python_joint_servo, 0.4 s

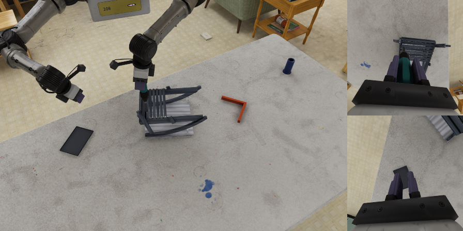R joints 74 46 -74 87 102 -96 85, 537 -258 259, -28 28 -92, 71 70 0, 16. L joints 107 9 -115 69 -58 71 -54, 608 0 333, -5 -17 -98, -96 26 0, 30. Torso joints 374. Base. Camera 1390 -58 1064, -62 15 -77, 26 97 -2
right.servo_j([1.294, 0.808, -1.293, 1.512, 1.788, -1.673, 1.492])
right.gripper.move(0.016)
left.servo_j([1.861, 0.163, -2.001, 1.203, -1.016, 1.232, -0.948])
left.gripper.move(0.030)
torso.move(0.374)
base.move(0.000, 0.000, 0.000)

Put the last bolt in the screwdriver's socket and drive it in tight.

right.servo_j([1.294, 0.808, -1.292, 1.511, 1.788, -1.673, 1.491])
left.servo_j([1.853, 0.159, -2.002, 1.192, -1.017, 1.237, -0.956])
left.gripper.move(0.000)
